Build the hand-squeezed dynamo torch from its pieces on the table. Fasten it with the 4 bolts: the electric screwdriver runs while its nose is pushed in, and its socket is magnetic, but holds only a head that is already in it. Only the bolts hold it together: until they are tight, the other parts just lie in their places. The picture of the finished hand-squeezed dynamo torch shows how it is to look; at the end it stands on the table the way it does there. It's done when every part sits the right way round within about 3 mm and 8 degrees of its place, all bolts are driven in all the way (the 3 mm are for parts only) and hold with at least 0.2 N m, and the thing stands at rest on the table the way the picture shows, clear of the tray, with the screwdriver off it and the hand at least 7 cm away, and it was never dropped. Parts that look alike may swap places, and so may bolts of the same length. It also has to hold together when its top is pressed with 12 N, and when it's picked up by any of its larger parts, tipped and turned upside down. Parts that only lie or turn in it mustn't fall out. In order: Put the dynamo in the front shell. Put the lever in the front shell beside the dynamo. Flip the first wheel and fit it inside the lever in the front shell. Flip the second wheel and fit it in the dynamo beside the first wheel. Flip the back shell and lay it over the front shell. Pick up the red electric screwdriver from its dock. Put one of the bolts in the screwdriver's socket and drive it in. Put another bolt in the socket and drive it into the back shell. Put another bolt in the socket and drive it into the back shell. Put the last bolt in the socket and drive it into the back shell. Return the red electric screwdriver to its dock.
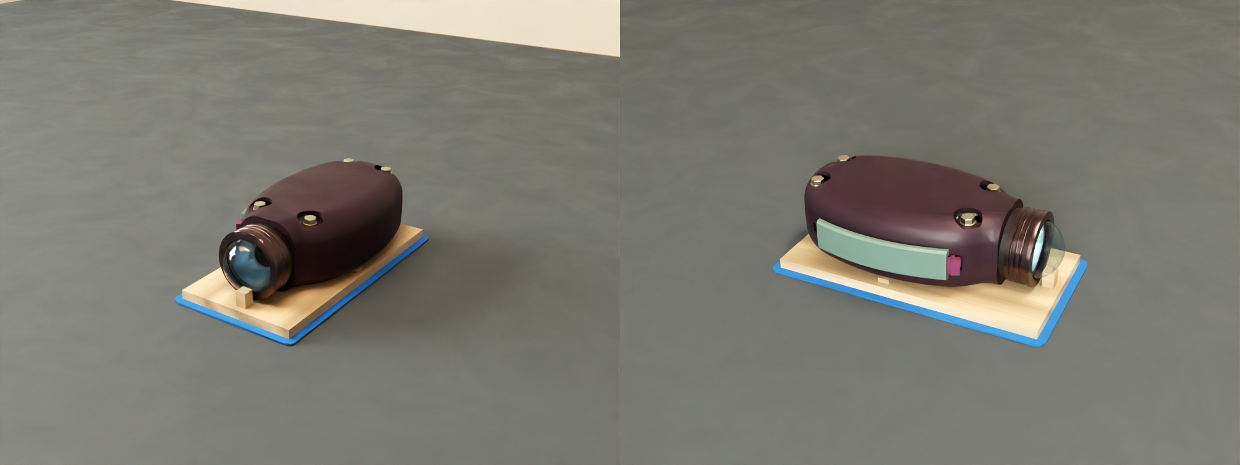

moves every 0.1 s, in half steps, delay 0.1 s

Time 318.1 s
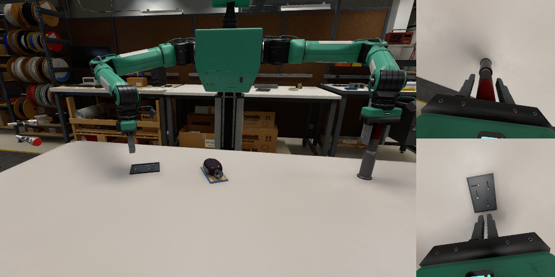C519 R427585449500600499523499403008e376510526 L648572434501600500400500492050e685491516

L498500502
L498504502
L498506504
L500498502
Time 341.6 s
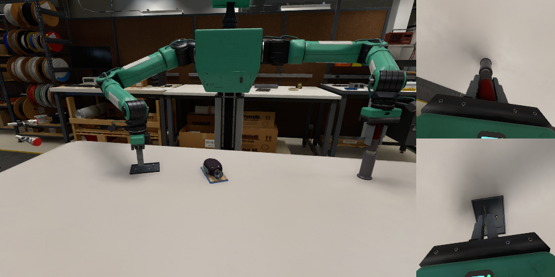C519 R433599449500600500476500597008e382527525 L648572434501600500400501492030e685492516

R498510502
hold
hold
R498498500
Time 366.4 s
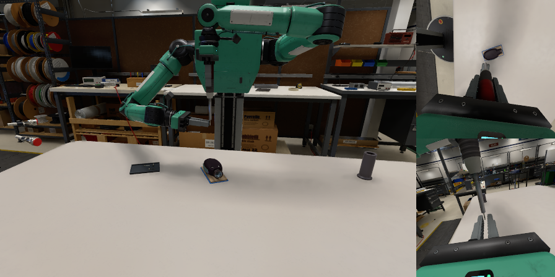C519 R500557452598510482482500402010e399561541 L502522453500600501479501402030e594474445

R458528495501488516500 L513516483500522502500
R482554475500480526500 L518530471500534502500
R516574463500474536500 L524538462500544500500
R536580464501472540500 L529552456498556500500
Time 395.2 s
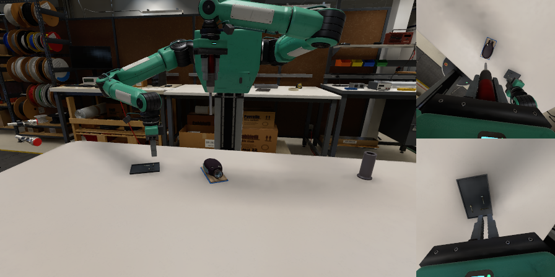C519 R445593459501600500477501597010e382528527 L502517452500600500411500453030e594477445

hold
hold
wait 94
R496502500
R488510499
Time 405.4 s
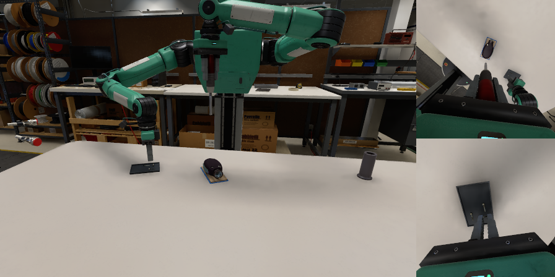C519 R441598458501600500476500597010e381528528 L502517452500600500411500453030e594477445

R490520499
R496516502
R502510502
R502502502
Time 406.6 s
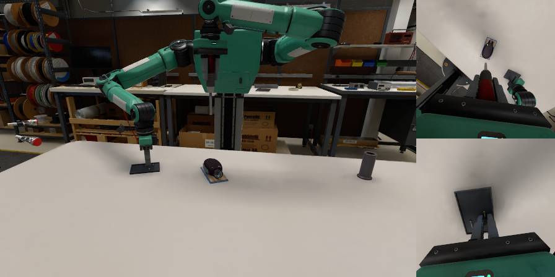C519 R438603457501600499474501597010e381529529 L502517452500600500411500453030e594477445

R500500502
R502502502
hold
R502500502
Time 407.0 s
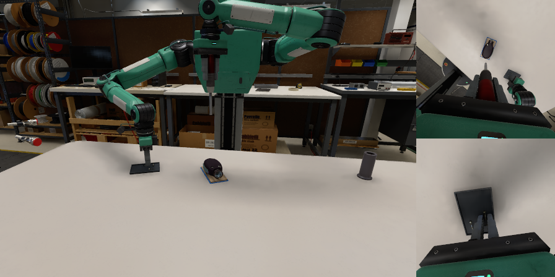C519 R438603457500600499474501597010e381529529 L502517452500600500411500453030e594477445

R500500502
R500500500
R502500500
R502500500
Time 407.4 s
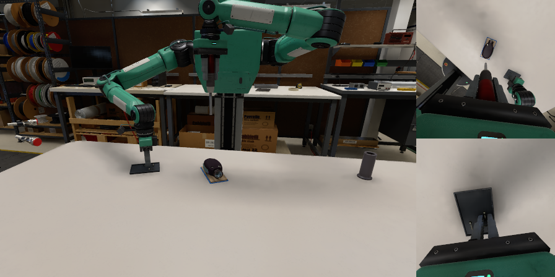C519 R438604457500600500474501597010e381529529 L502517452500600500411500453030e594477445

R502502502
hold
R502498502
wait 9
R502496502500500500490
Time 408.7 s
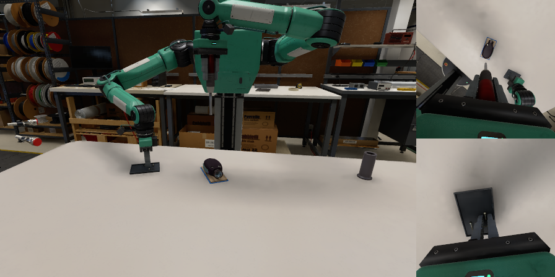C519 R438604457500600499474501597010e381530528 L502517452500600500411500453030e594477445

hold
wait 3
R502498502
hold
hold
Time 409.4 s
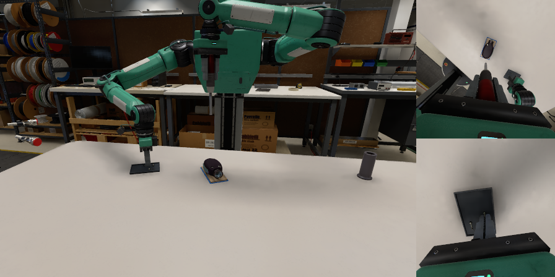C519 R438604457500600500474501597002e381530528 L502517452500600500411500453030e594477445

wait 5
R502496502
R502482502
R502466502500496498500
R506452502497480490500
R512444501495462480500
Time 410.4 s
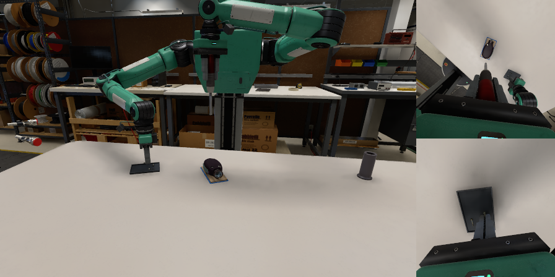C519 R439600457502600499471501596002e381528529 L502517452500600500411500453030e594477445

R518442499490448473500
R526448500486442469500
R534450500480438467500
R540454499476438469500
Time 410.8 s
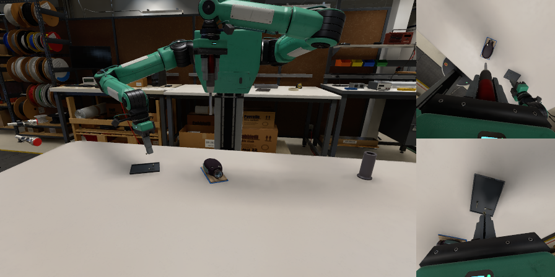C519 R442590457519598496443514581002e377523533 L502517452500600500411500453030e594477445

R544458497472440470500
R548462497470442470500
R550464499466442472500
R552466499462444472500
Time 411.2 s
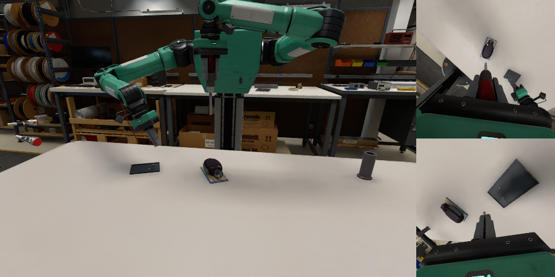C519 R451581456543590492421542544002e375523537 L502517452500600500411500453030e594477445

R556470500458446471500
R556474500454450471500
R554474499452452473500
R554472499450456475500
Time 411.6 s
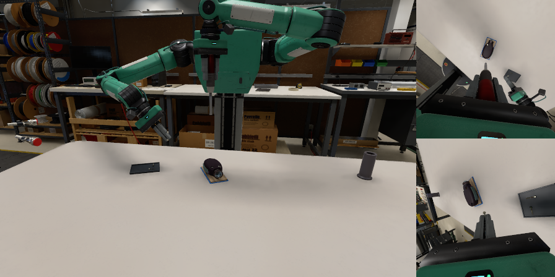C519 R463574456567574488425566490002e376526540 L502517452500600500411500453030e594477445

R556472498446458473500
R554474499442462474500
R554476499440464476500
R554478499438468476500
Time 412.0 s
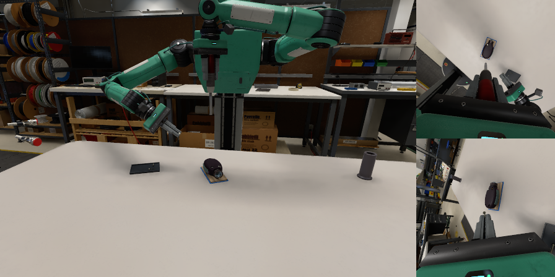C519 R474569455583554485448564443002e378533541 L502517452500600500411500453030e594477445

R552476501436472476500
R550474501434476476500
R550474501434480478500e539560508
R550476501436484478500
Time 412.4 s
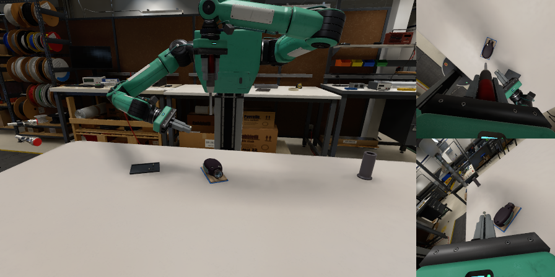C519 R485564455594531483472536411002e385545544 L502517452500600500411500453030e594477445

R550478499445488481500
R552478495453492485500
R554480493469496490500
R550486491486498495500
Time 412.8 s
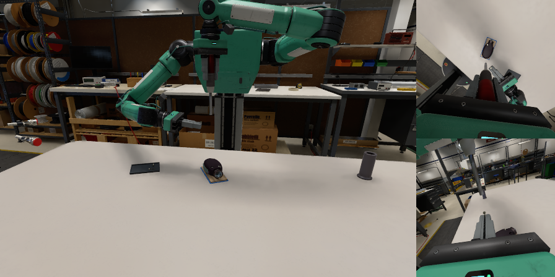C519 R495559453598512482482502402002e394557544 L502517452500600500411500453030e594477445

R540490495
R530490498
R518492501
hold
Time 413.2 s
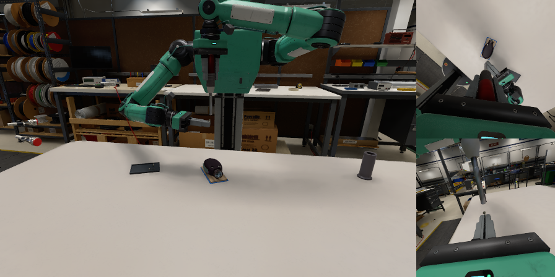C519 R503558452598510482482500402002e399561540 L502517452500600500411500453030e594477445

hold
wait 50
L502498502
L502502502
L502506504
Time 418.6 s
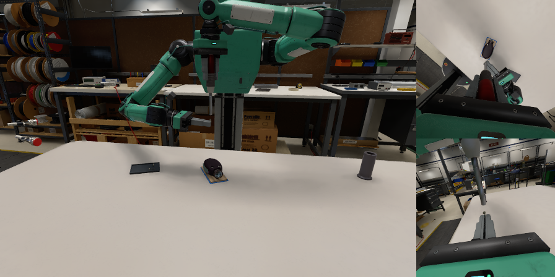C519 R503558452598510482482500402002e399561540 L502517452500600500411500453030e594477445

L502508506
L504508506
L502508506
L502508504
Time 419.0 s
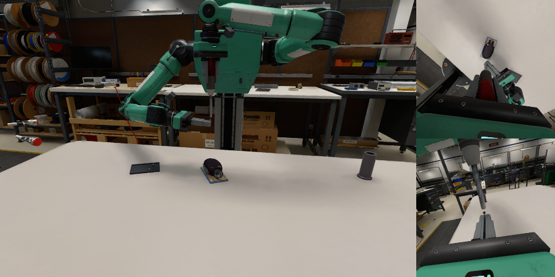C519 R503558452598510482482500402002e399561540 L503520453501600500412500453030e594478445

hold
L502502502
hold
L502500502
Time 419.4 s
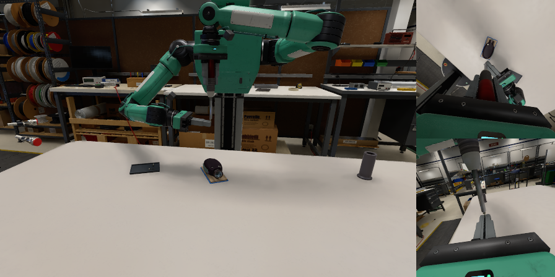C519 R503558452598510482482500402002e399561540 L502522453500600500411500453030e594479444

hold
L502500502
hold
L502496502
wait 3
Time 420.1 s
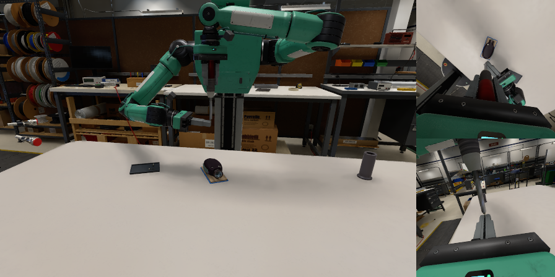C519 R503558452598510482482500402002e399561540 L502522453500600500411500453030e594479444

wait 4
L502498502500496500500
L500498502500480500500
L500500502500466500500
L500498502500460500500
L502498502500460500500
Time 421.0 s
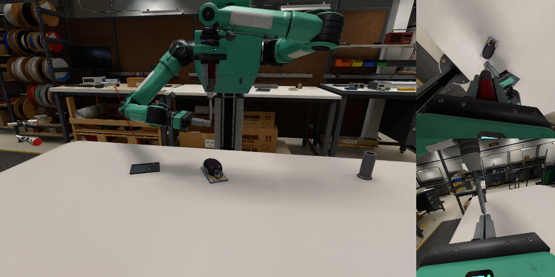C519 R503558452598510482482500402002e399561540 L502522453501600500418500442030e594479444

L504498502500462500500
L504498502500462500500
L502498504500460500500
L502500504500460500500
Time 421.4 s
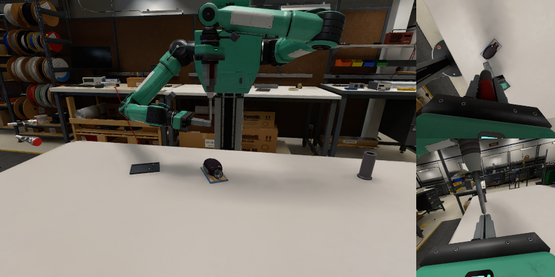C519 R503558452598510482482500402002e399561540 L502522453500600500438500421030e594478445

L500500504500462500500
L500498502500462500500
L500496502500460500500
L502498502500460500500
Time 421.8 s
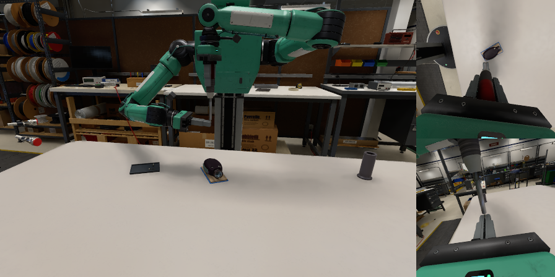C519 R503558452598510483482500402001e399561540 L502522453501600500464500407030e594477445

L502498502500460500500
L502500500500462500500
L504500500500462502500
L504500502500460502500
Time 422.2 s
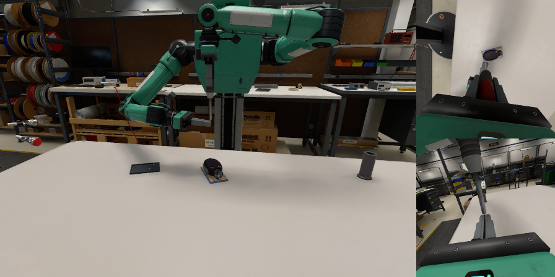C519 R503558452598510482482500402002e399561540 L502522452501600500492500400030e594476445

L504498502500460500500
L502498504500460500500
L502500502500462500500
L502500502500470500500
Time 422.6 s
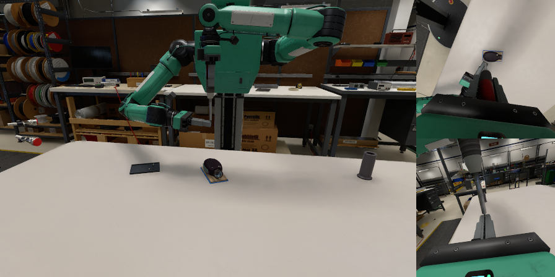C519 R503558452598510483482500402001e399561540 L502523452500600500522500402030e594475445

L502498502500492500500
L502498504500514500500
L502498504500524500500
L502500504500524500500
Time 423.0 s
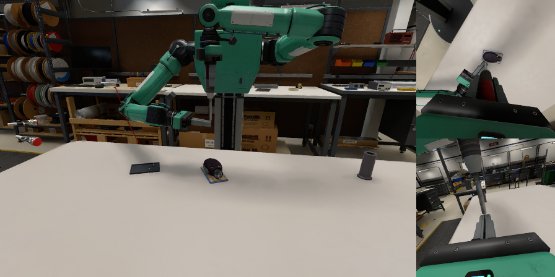C519 R503558452598510482482500402002e399561540 L502522452500600500530500405030e594475445

L502500502502514500500
hold
hold
hold
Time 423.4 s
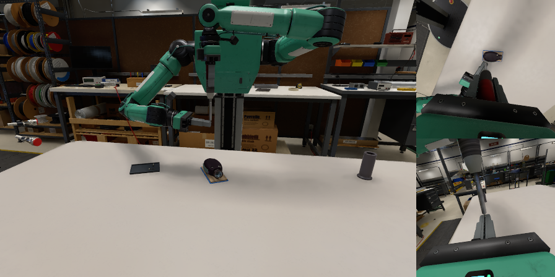C519 R503558452598510482482500402001e399561540 L502523452500600500519500402030e594476445

L502498504e494536494
hold
R502500502500500500514
R502498502500500500508
